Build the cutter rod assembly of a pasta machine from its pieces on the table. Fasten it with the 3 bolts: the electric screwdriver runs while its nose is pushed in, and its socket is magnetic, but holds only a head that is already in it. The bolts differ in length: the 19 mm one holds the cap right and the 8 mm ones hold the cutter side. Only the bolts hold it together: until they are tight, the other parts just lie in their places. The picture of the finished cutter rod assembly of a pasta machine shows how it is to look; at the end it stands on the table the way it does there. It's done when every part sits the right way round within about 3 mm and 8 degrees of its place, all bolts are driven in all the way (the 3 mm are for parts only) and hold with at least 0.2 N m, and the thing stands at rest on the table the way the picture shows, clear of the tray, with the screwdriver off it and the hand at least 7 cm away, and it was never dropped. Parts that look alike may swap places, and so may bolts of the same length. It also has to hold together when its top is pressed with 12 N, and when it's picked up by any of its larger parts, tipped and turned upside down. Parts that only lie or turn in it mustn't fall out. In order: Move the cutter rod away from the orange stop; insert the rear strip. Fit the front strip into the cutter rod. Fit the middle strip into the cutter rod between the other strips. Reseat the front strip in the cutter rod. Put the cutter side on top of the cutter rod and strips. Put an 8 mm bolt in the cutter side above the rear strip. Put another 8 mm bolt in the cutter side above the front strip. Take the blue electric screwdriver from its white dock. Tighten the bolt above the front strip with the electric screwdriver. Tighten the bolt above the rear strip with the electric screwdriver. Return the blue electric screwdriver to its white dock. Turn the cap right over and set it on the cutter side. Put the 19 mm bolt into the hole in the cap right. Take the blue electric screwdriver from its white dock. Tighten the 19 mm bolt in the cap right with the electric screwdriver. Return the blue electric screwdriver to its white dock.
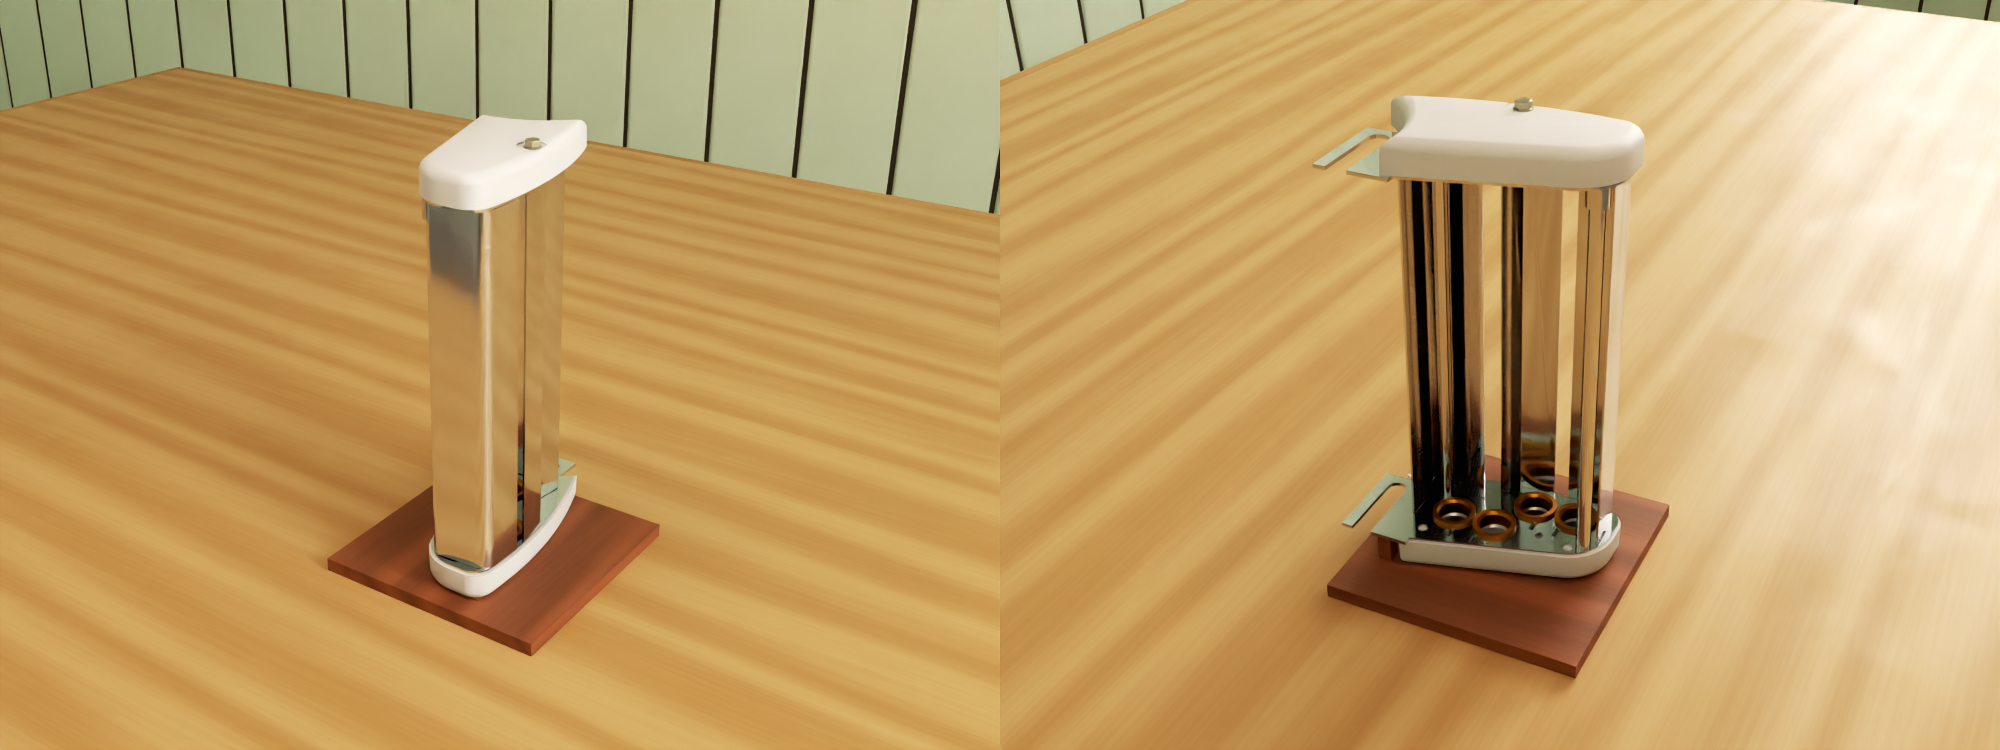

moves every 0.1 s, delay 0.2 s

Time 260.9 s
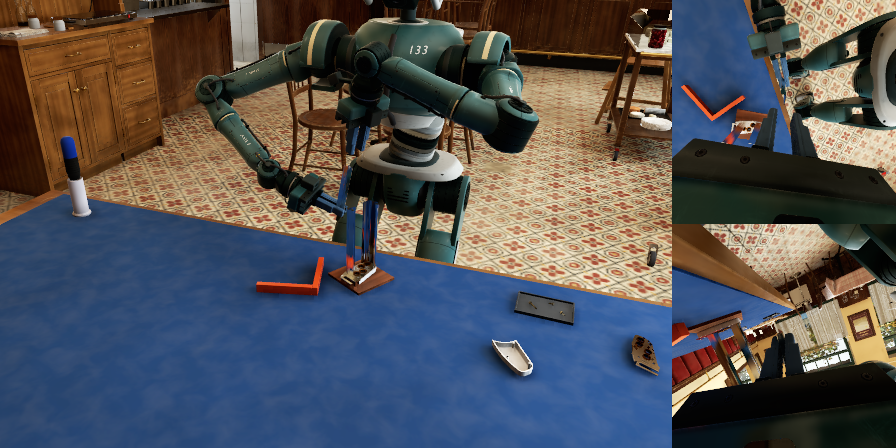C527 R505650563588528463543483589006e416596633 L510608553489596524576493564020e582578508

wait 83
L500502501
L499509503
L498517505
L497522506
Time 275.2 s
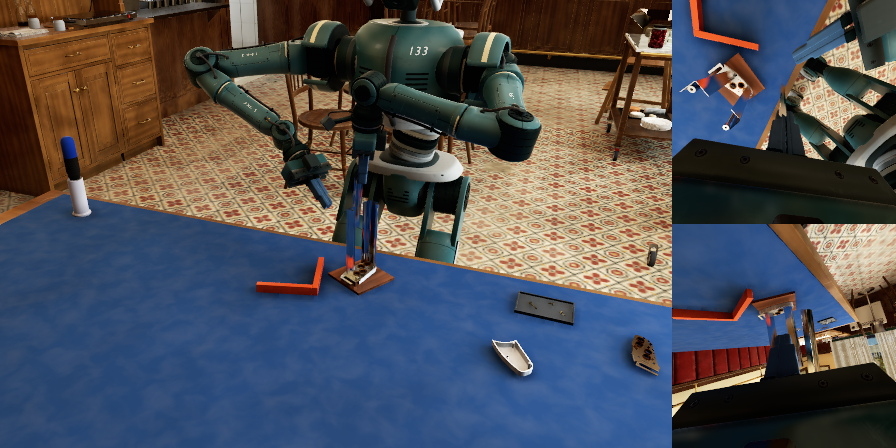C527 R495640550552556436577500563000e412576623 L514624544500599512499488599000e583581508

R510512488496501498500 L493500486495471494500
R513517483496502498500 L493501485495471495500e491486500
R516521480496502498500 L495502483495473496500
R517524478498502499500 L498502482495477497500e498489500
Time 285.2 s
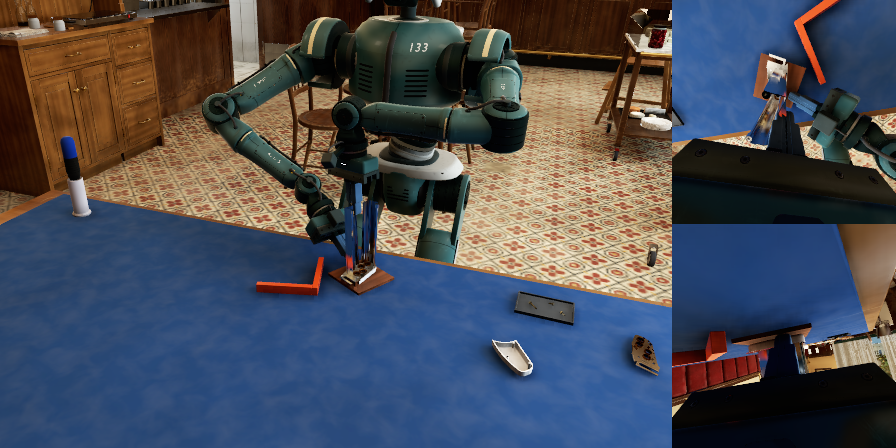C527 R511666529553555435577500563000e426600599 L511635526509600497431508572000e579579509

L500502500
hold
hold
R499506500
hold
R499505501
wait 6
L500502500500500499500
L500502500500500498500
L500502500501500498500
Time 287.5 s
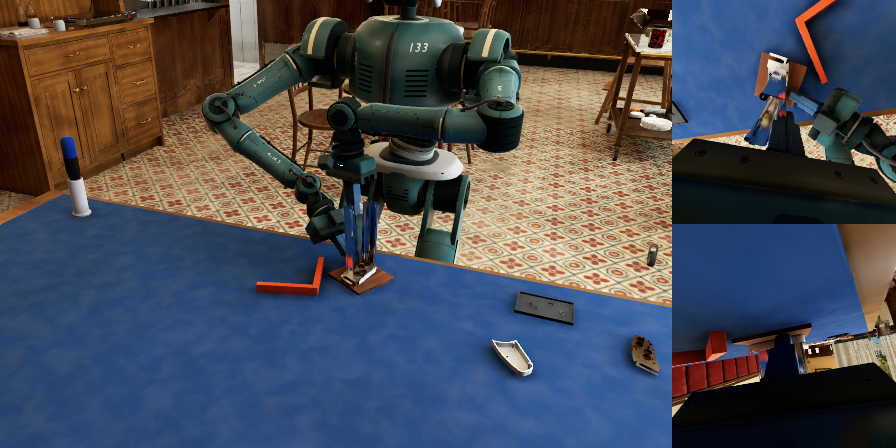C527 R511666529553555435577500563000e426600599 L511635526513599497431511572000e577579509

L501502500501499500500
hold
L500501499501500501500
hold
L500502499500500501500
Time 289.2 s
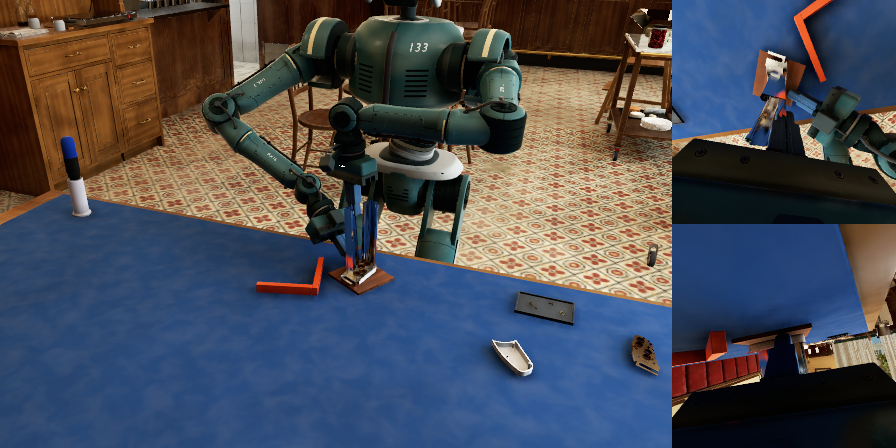C527 R511666529553555435577500563000e426600599 L511635526511599501431507572000e579579509

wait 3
R499505501
hold
Le501508501
hold
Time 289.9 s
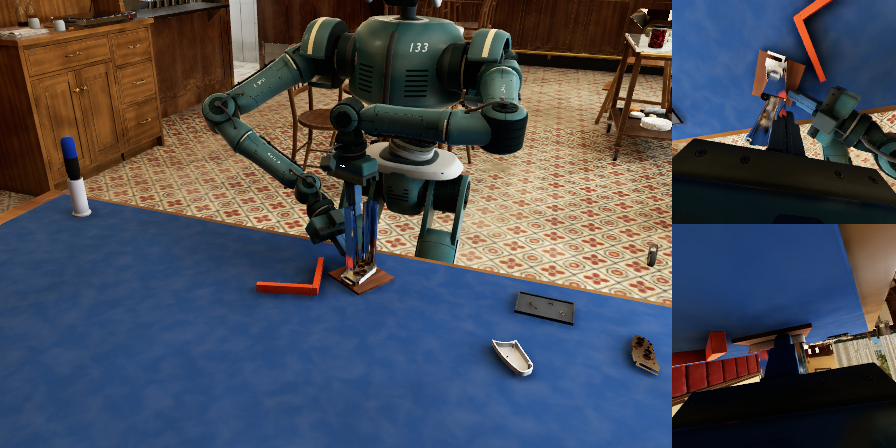C527 R511666529553555435577500563000e426600599 L511635526510599500431507572000e579580509

hold
hold
L499502501503500501500
hold
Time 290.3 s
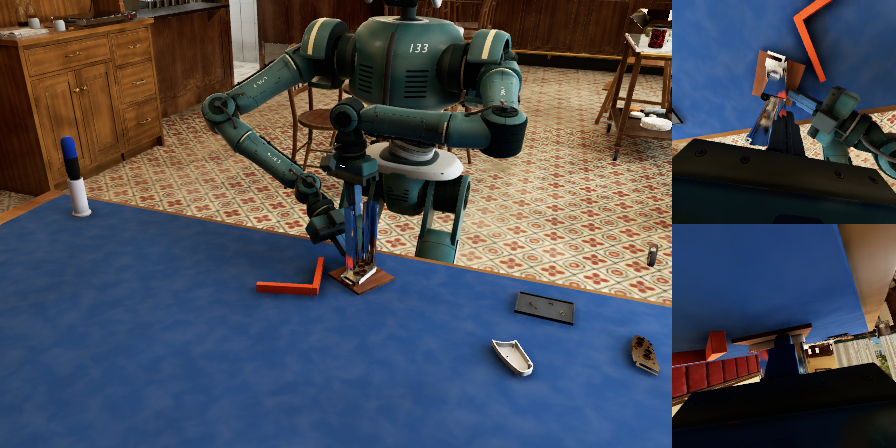C527 R511666529553555435577500563000e426600599 L511635526510599501431507572000e579581509

hold
L499501502
R499506501
hold
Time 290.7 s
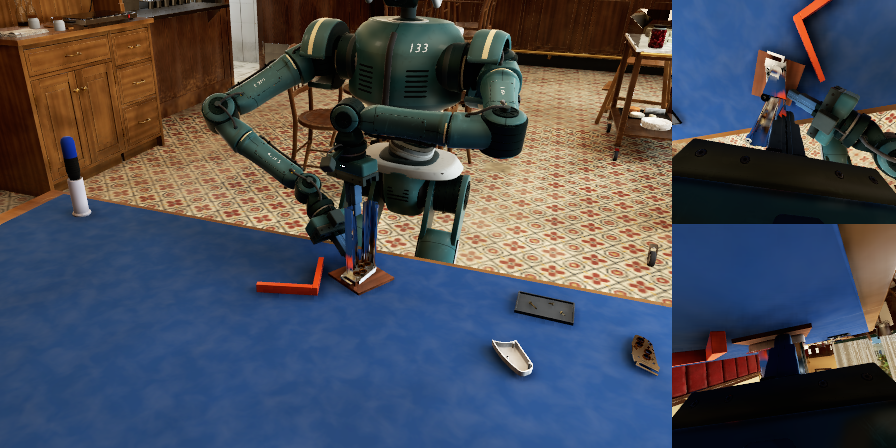C527 R511666529553555435577500563000e426600599 L511635526510599501431506572000e579581509

R499505501
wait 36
L500501501
L502501499502500503500
L505501498502500505500
L506502497502500506500
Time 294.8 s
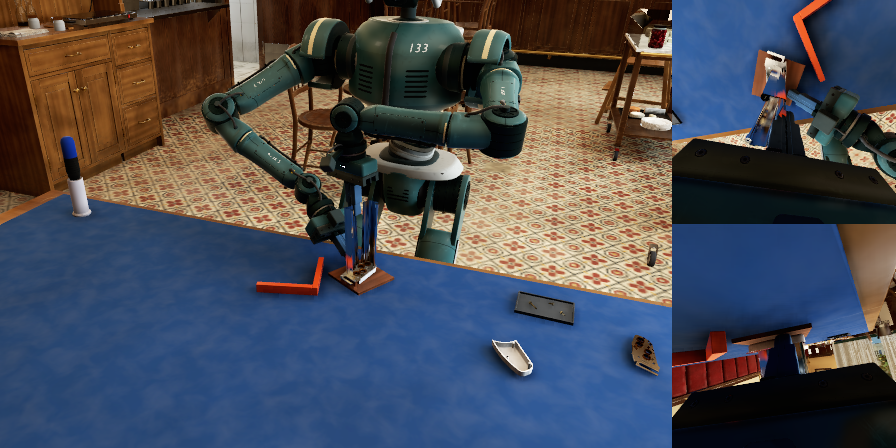C527 R511666529553555435577500563000e426600599 L511635526509600502431505572000e580582509

L505501497501500505500
L503501497
hold
L500501499500500501500
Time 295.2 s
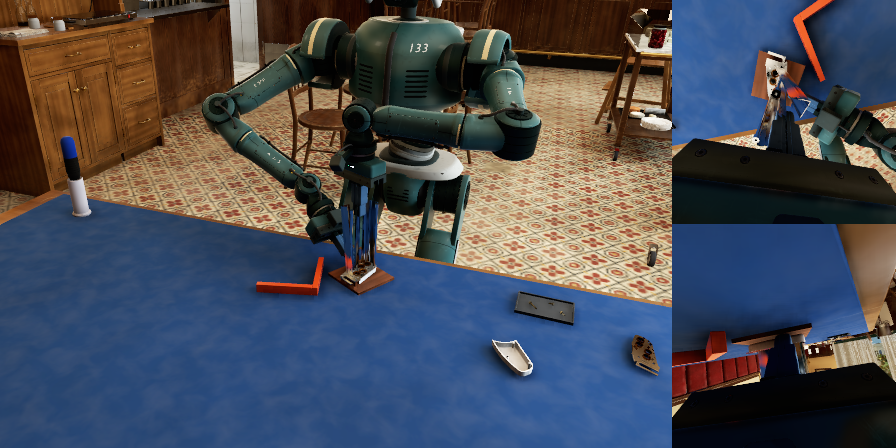C527 R511666529553555435577500563000e426600599 L513635525503600502431500572000e586582509

L500501499
hold
hold
hold
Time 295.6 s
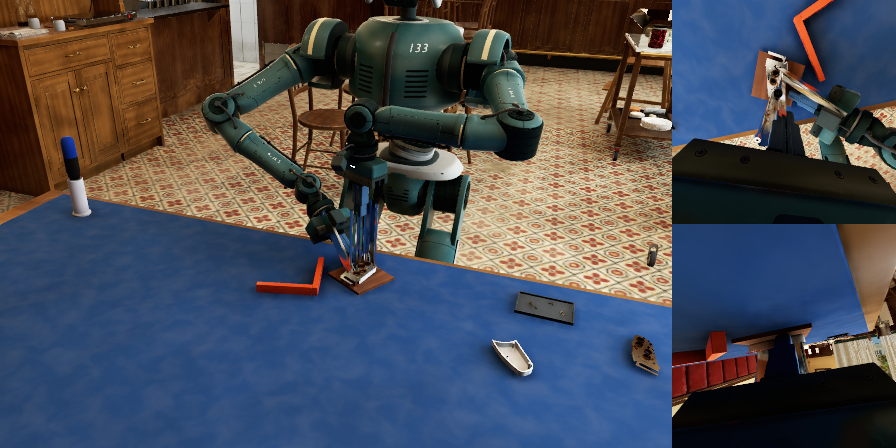C527 R511666529553555435577500563000e426600599 L513635525502600503431500572000e586582509

hold
hold
hold
hold
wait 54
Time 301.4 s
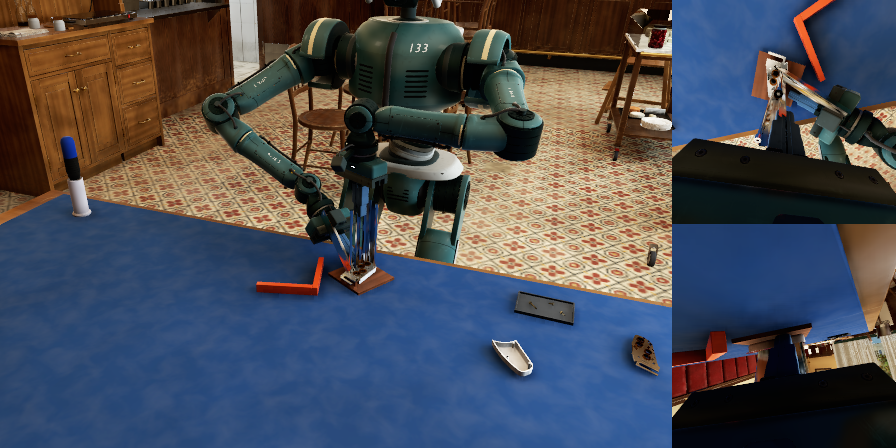C527 R511666529553555435577500563000e426600599 L513635525502600503431500572000e586582509

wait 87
L499501499500500500500
L499502499500500500514
L499502499500500500508
hold
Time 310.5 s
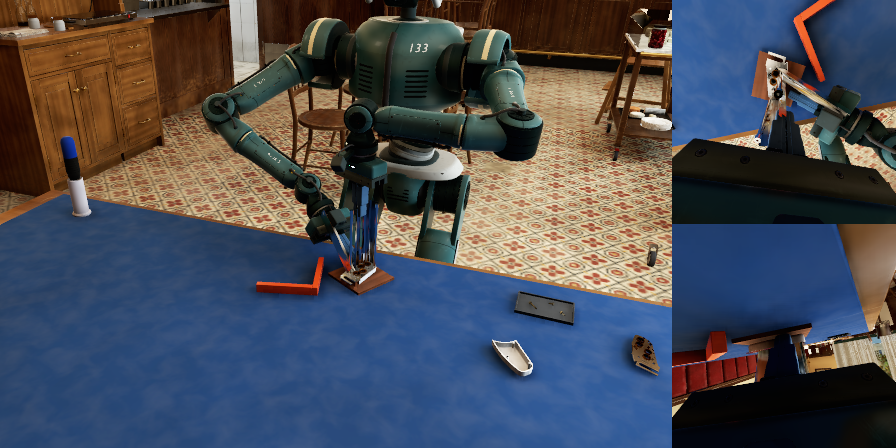C527 R511666529553555435577500563000e426600599 L513635525503600503431500572003e586582509

R499503501 L500500500
R499501501
R500499500
R500497500
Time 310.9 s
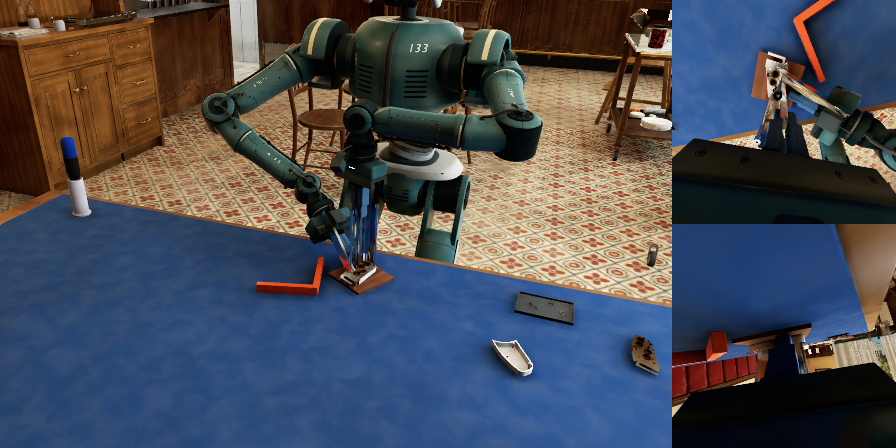C527 R511666530552556436578500563000e426599599 L513636525502600503431500572006e586583509

R501496500
R500497500 L500499500
R500497500 L500494500
L500488500
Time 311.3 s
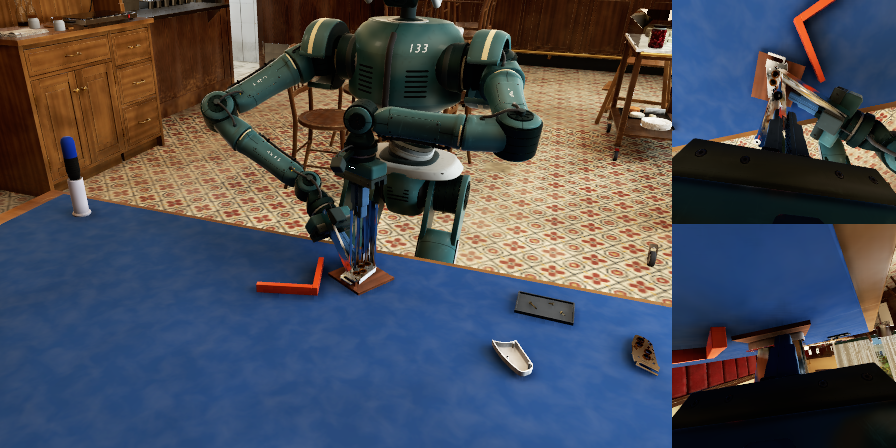C527 R511665530552556436577500563000e426598598 L513636525502600503431500572006e586583509

L500486500
L501485500
L501485500
L500484500
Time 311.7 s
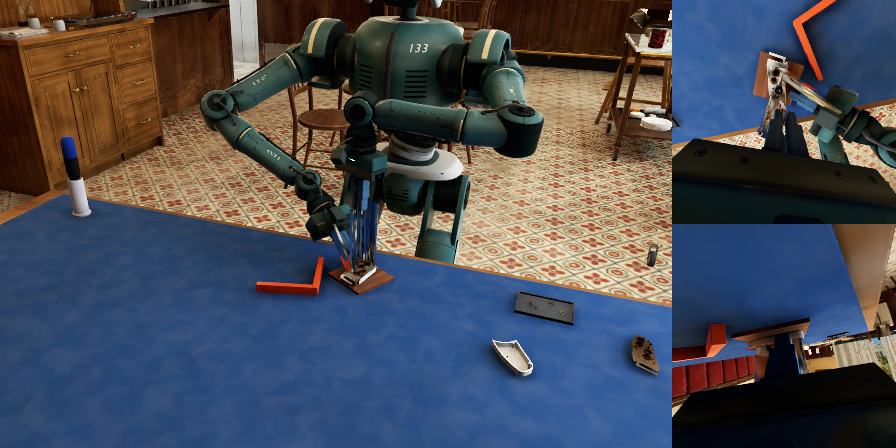C527 R511664530552556436577500563000e426597598 L513630525502600503431500572006e586580508

L499480500
L501475496501502500500
L508477486505508500500
L514482475510515501508
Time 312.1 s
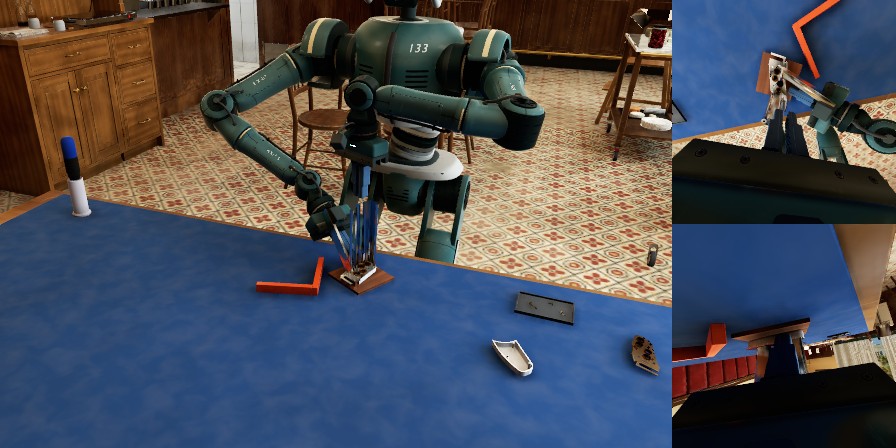C527 R511664530552556436577500563000e426597598 L513621525502600503431499573006e586576508

L516492470514520502500
L515500471516523504500
L514504473516525507500
R500500500500500500540 L512505476515524510500
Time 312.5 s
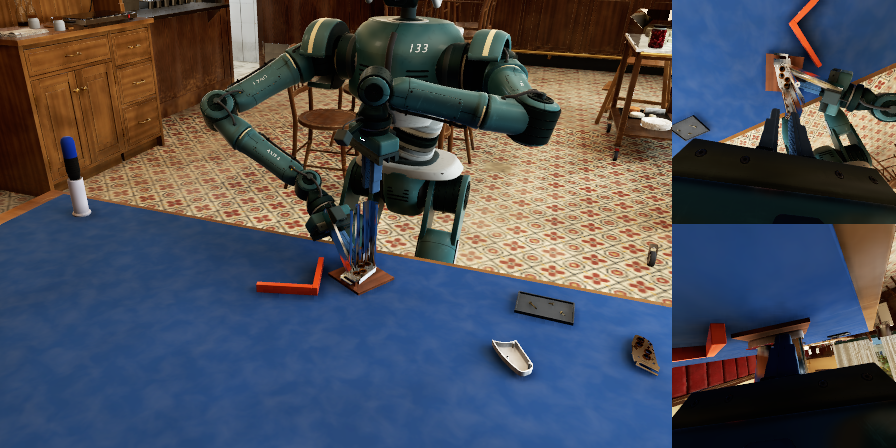C527 R511664530552556436577500563000e426597598 L520617513502598521454482587014e593576507

R500500500500500500540 L511508478515523512500
R500500500500500500540 L509512481514522514500
R500500500500500500540 L505516484513521517500
R500500500500500500540 L502520488512520519500
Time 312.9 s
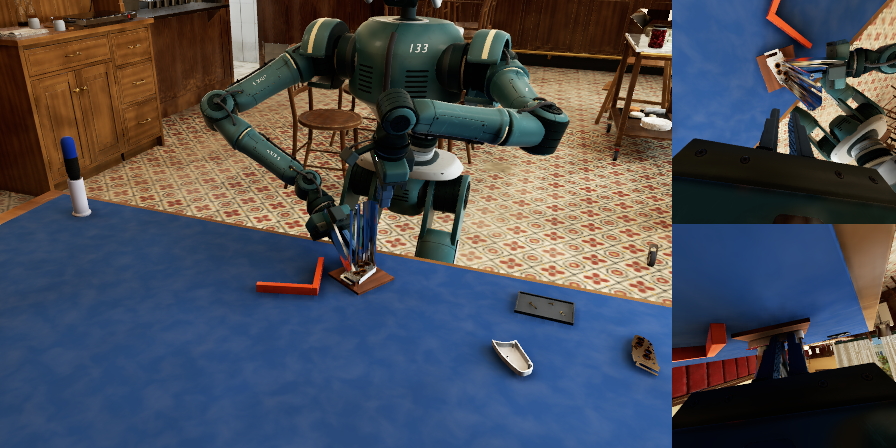C527 R511664530552556436577500563020e426597598 L524620504496590543491457590014e597581508

R500500500500500500540 L499523492511519522500
R500500499500500500540 L497525497509517523500
R500500500500500500540 L496526500508515525500
R500500500500500500540 L494526502506513526500
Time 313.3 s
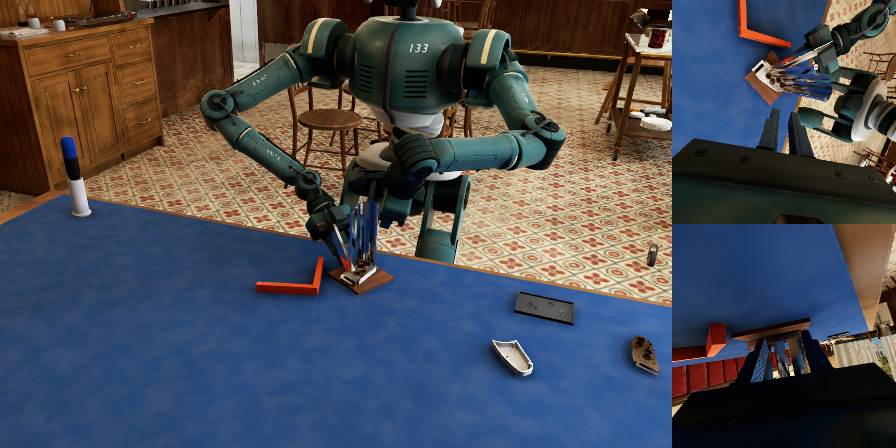C527 R511664530552556436578500563056e426597598 L524629501484578560530446579014e597589510

R500500500500500500540 L492527503504512527500
R500500500500500500536 L491527504502510528500
L490529505500508528500
L489529506498506527500
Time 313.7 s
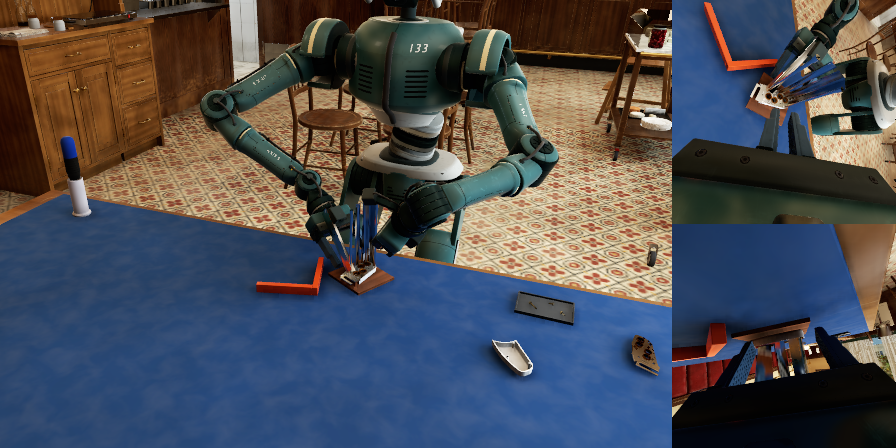C527 R511664530552556436578500563092e426597598 L521640503466564569563460567014e596600514

L488528508496504524500
L488525510496502521500
L490520510496501516500
L492516508497500510500
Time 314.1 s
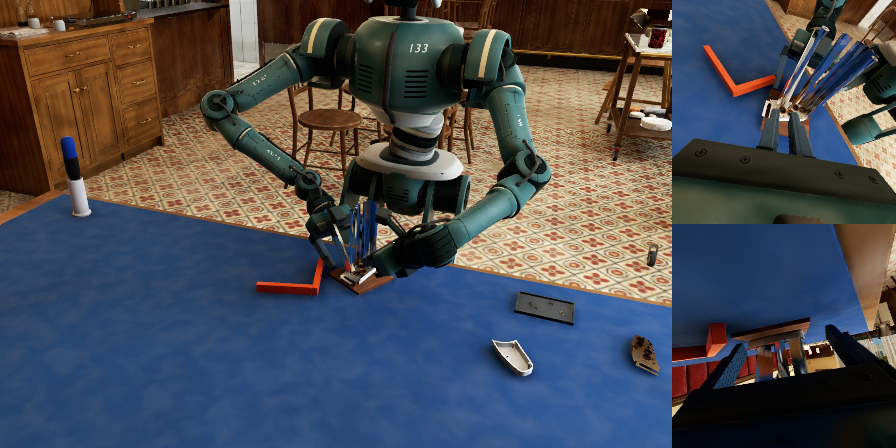C527 R511664530552556436578500563110e426597598 L516651506450552569577489563014e596609519

L495508505498500505500
hold
hold
hold
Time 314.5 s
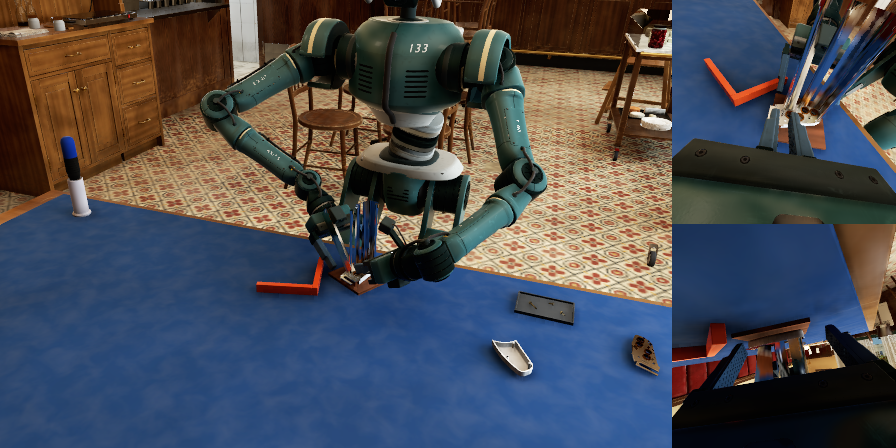C527 R511664530552556436578500563110e426597598 L514656508445549568577499563014e597613522

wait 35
R500498499
R501496498499500499500
R502495497
R501495497499500499500
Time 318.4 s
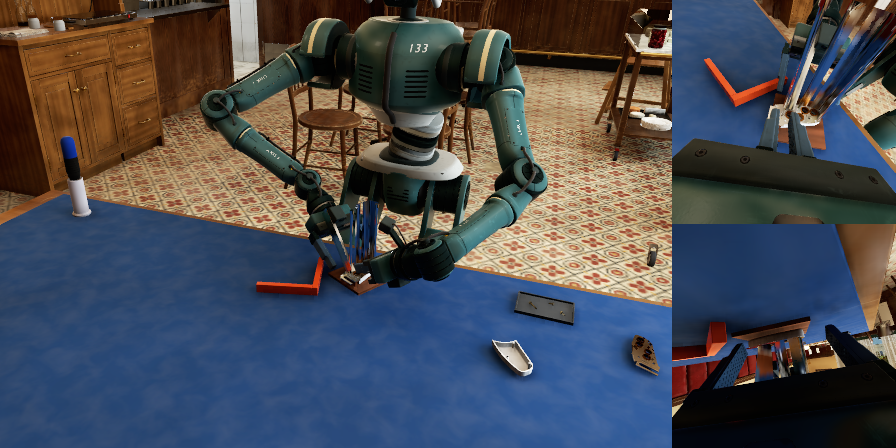C527 R511663529553555435578500563110e426597598 L514655508445549568577498563014e597613522

R501494497498500499500
R502494497498500499500
R502493496498500498500
R503492495498500498500
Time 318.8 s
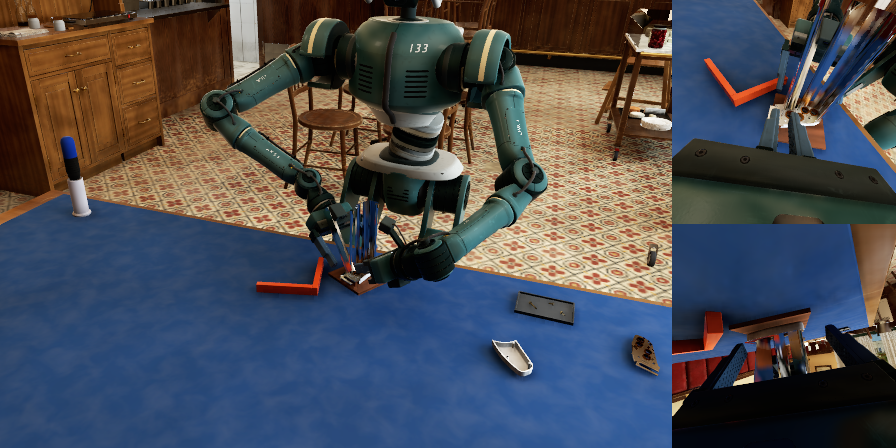C527 R511661528553553434578500563110e426598598 L514655508445549568577498563014e597613522

R503492495498500498500
R504491494498500498500
R503491494498500498500
R503491494497500498500
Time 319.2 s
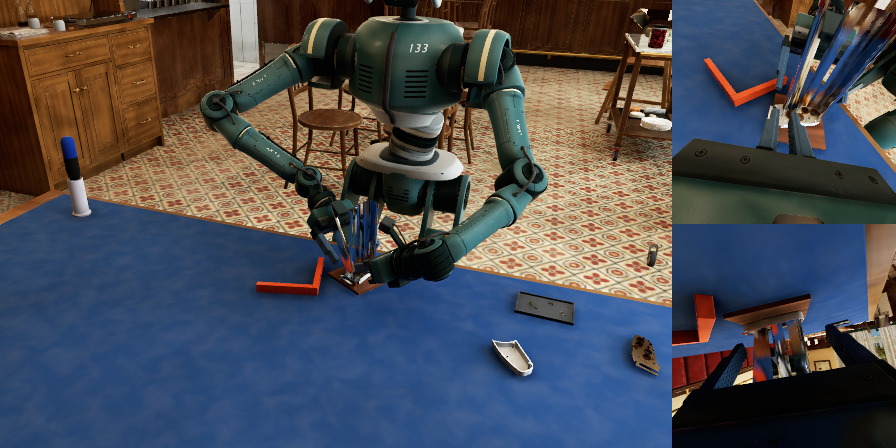C527 R513657526555549433578500563110e426598598 L514655508445549568577498563014e597613522

R503492494497500498500
R504492493497500498500
R504491493497500498500
R504491493498500498500
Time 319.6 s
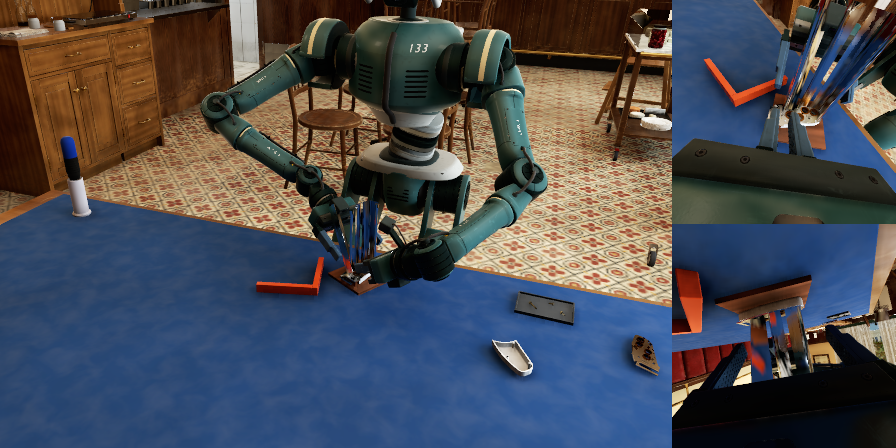C527 R514654523556545431578500563110e426599598 L514655508445549568577498563014e597613522

R504492492498500498500
R505492492497500498500
R505492493497500498500
R505492493498500498500
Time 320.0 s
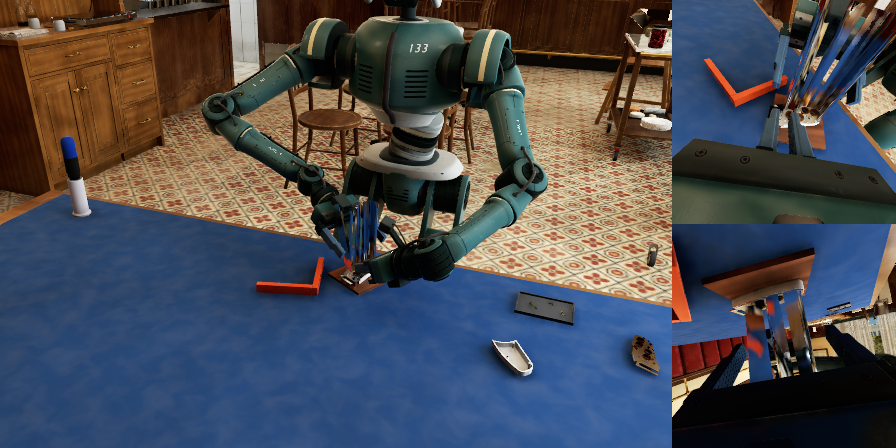C527 R516650520558541429578500563110e427600598 L514655508445549568577498563014e597613522

R504493492498500499500
R504494492498500499500
R504494493498500498500
R504495494498500498500
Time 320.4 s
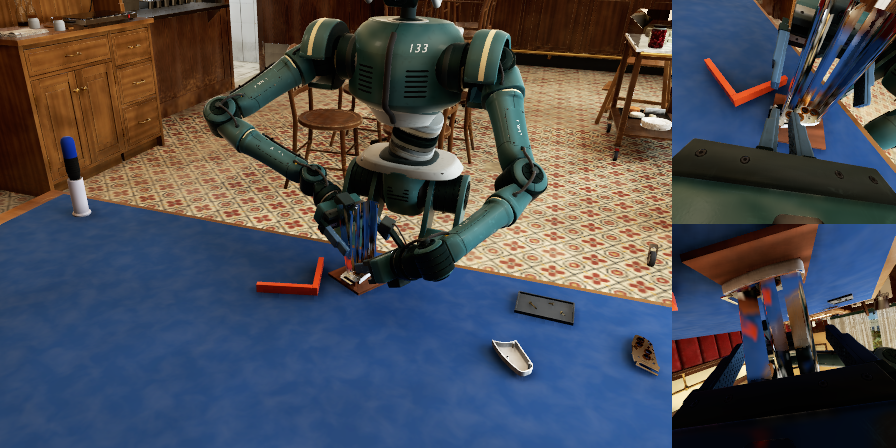C527 R518647516559537428578500563110e429601596 L514655508445549568577498563014e597613522

R503495494498500499500
R503496495499500499500
R502497496499500499500
R502498497499500499500
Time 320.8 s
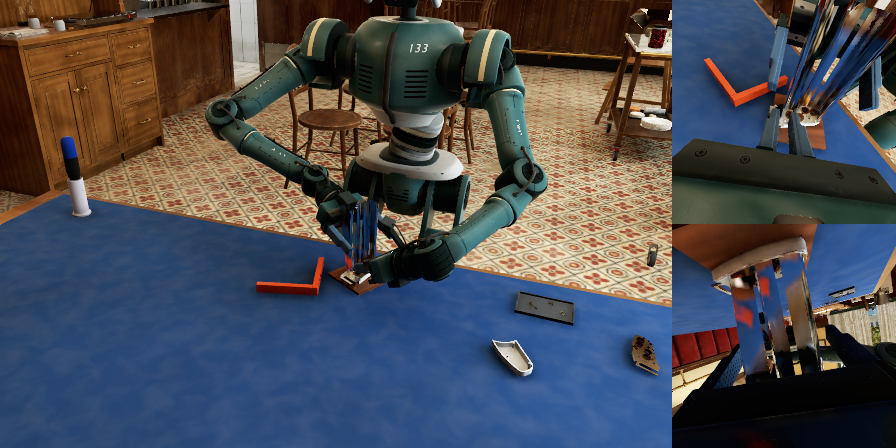C527 R520645514559534427577500563110e430602595 L514655508445549568577498563014e597613522

hold
hold
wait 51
L499502502
L496504505
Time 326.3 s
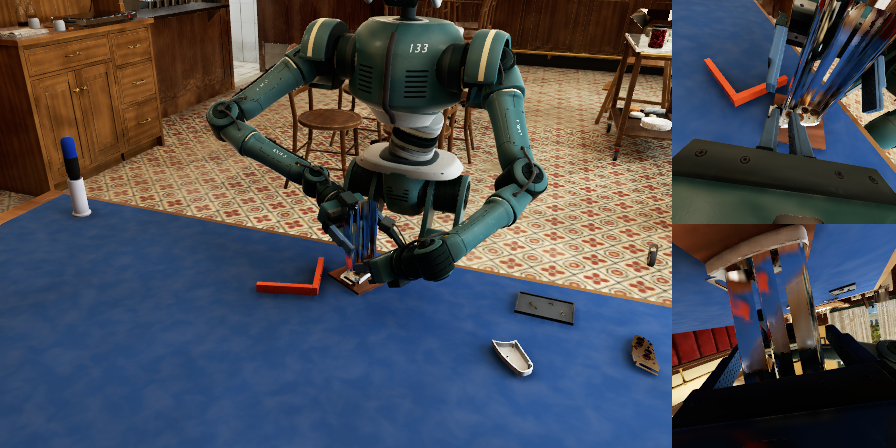C527 R520644513560533427577500563110e430603595 L514655508445549568577498563014e597613522

L493506508
L493505508
L494505508501500500500
L494505508
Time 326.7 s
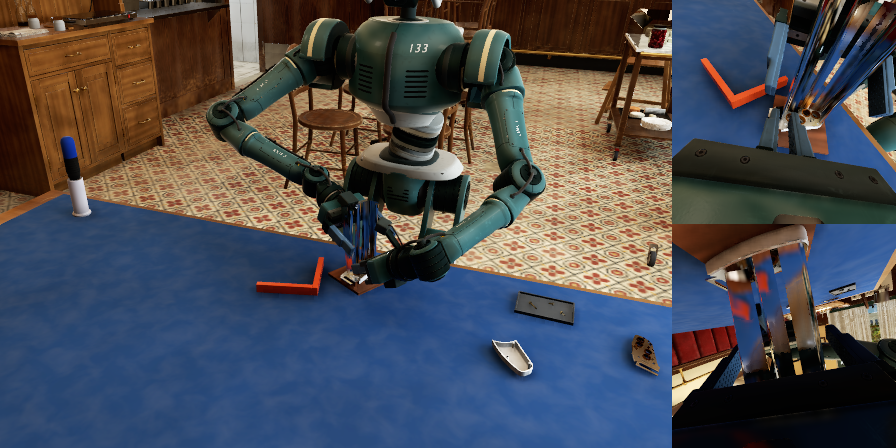C527 R520644513560533427577500563110e430603595 L511657511445549568577498563014e596614523

L494505508
L495505506
L496503504
L498501502
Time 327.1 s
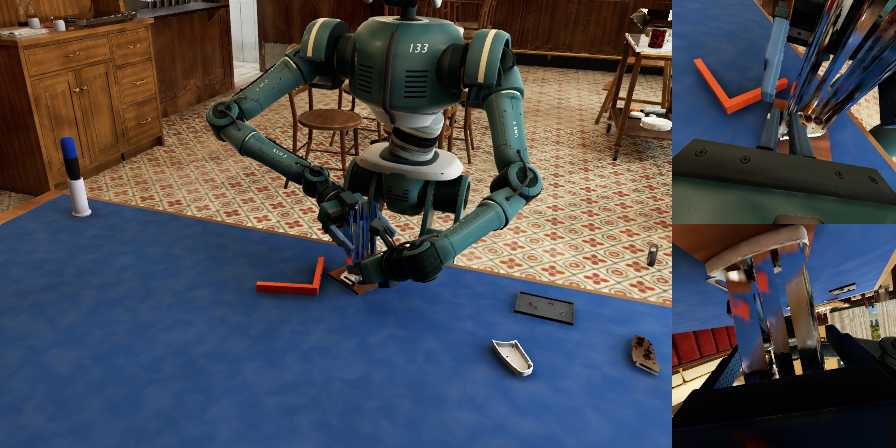C527 R520644513560533427577500563110e430603595 L509660514445548568577498563014e595615524

hold
hold
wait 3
L500500500500500500486
hold
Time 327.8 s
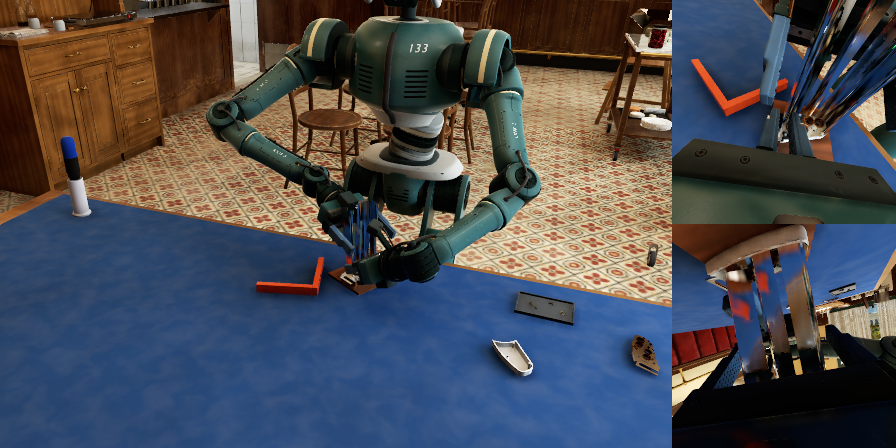C527 R520644513560533427577500563110e430603595 L508660515445548568577498563014e595616524

hold
hold
hold
hold
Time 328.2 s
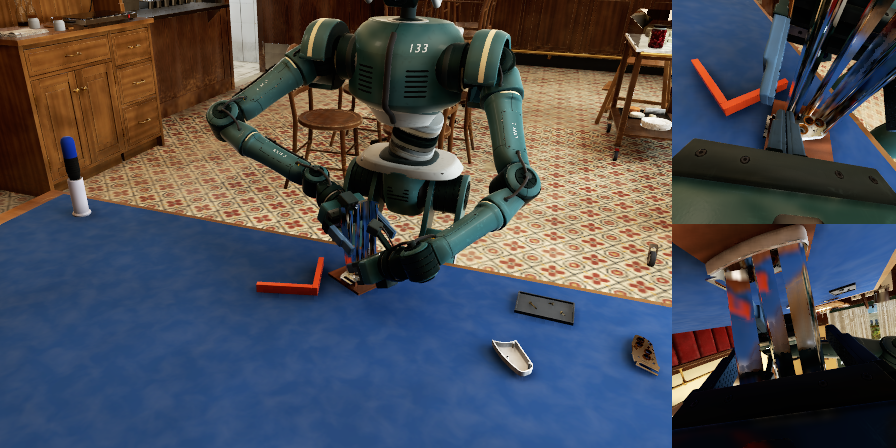C527 R520644513560533427577500563110e430603595 L508660515445548568577498563000e595616524

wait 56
L500499501
hold
L499499500501500501500
L500499500501500502500
L500500500502500502500
L500500500503500502500
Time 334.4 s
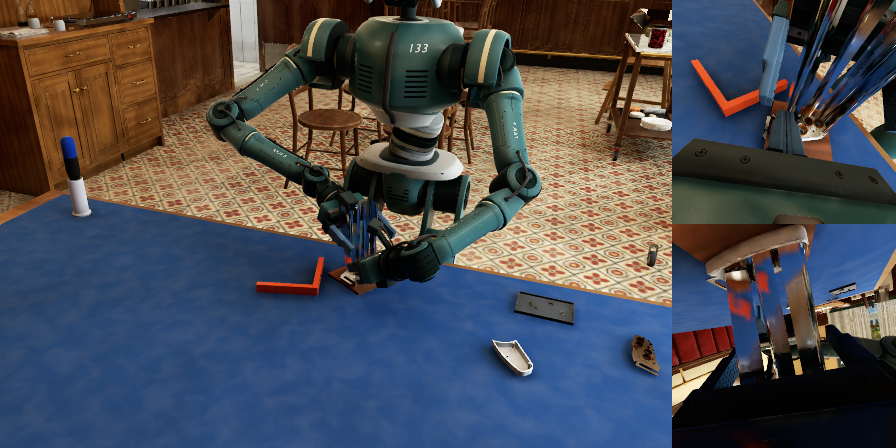C527 R520644513560533427578500563110e430603595 L508660515445547569577498563000e595616524

L500500500503500502500
L501500499503500503500
L501500499504500503500
L500500500504500503500
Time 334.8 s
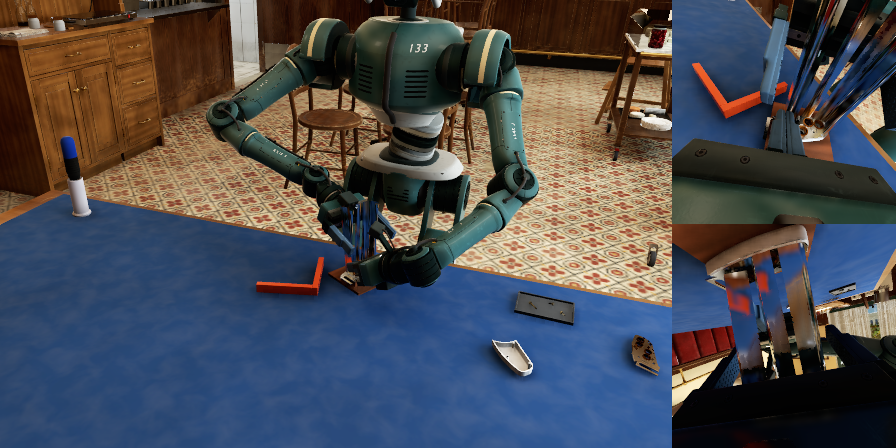C527 R520644513560533427577500563110e430603595 L508659514443542571577499563000e593617525

L500500500504500503500
L501501500503500502500
L501501500502500502500
L500500500502500502500
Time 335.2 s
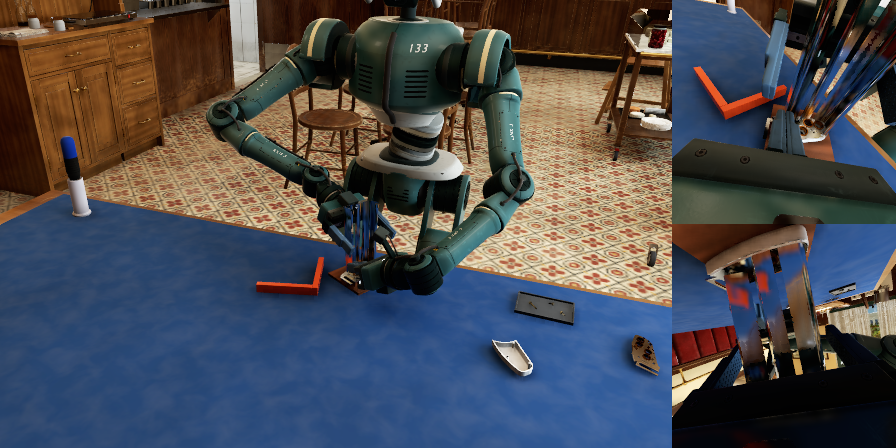C527 R520644513560533427577500563110e430603595 L509659514441536573577498563000e591617525

L500500500502500501500
L500500499502500501500
hold
hold
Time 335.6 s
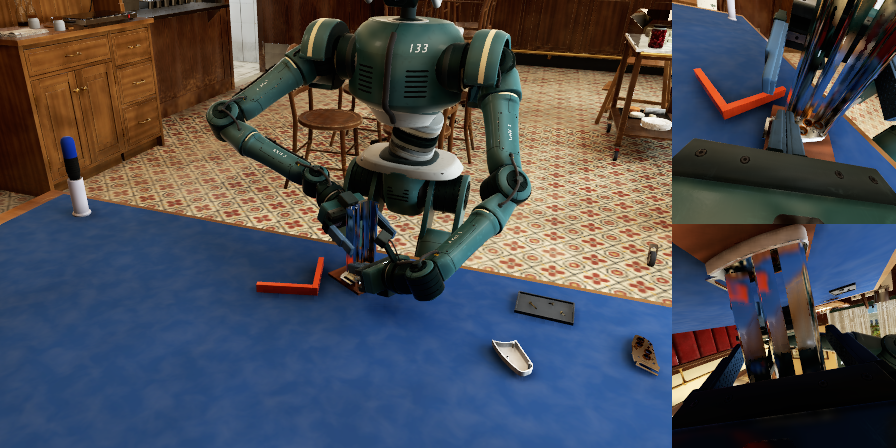C527 R520644513560533427577500563110e430603595 L509660514441533574577498563000e590618525

L500500500
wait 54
L501501500
hold
L500500500
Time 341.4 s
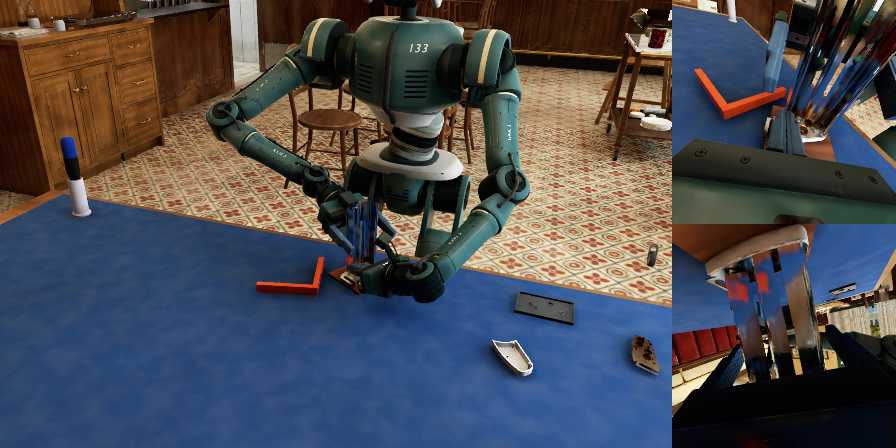C527 R520644513560533427577500563110e430603595 L509659514441532574577498563000e590618526

hold
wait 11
L500501500
hold
L500501500
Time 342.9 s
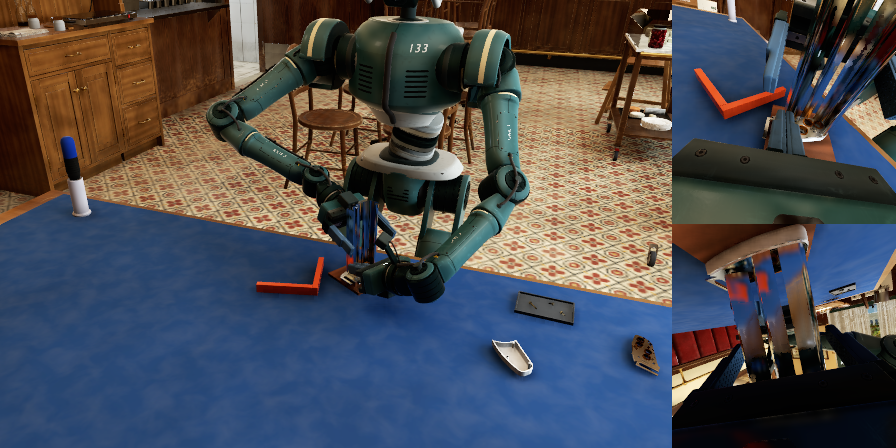C527 R520644513560533427577500563110e430603595 L509660514441532574577498563000e590618526

L500501500
L500502500
hold
hold
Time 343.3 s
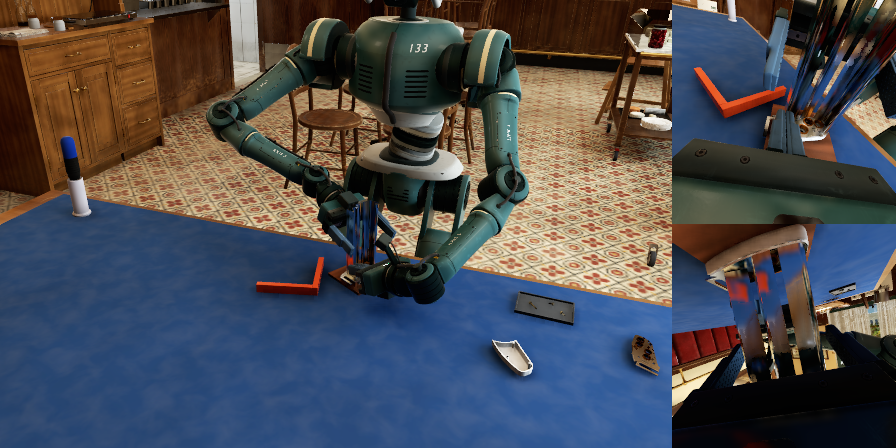C527 R520644513560533427577500563110e430603595 L509660514441532574577498563000e589618526

hold
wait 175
L500500501499500499500
hold
L500500500499501499500
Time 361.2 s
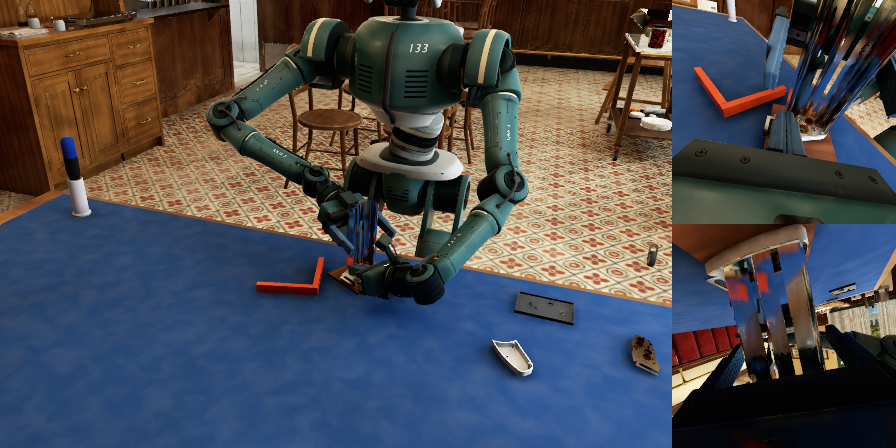C527 R520644513560533427577500563110e430603595 L509660514441532574577498563000e589618526

L500501500
hold
hold
L500500500
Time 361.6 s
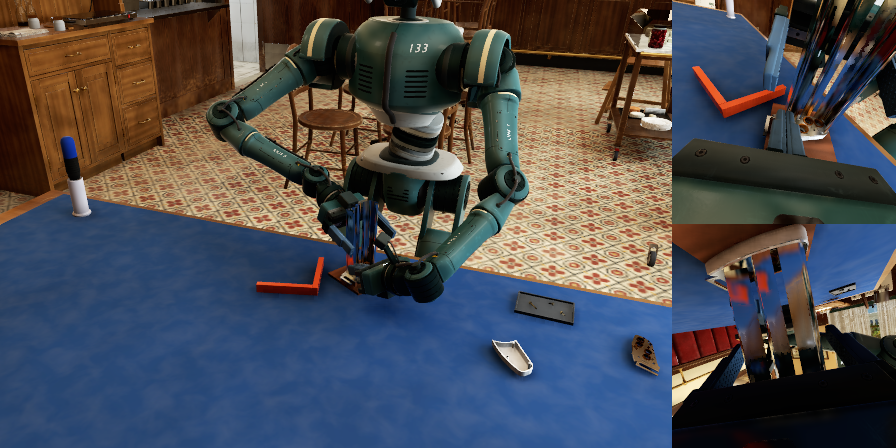C527 R520644513560533427577500563110e430603595 L509660514442533574578498563000e589617525

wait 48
L500500500500500500514
L500500500500500500509
hold
hold
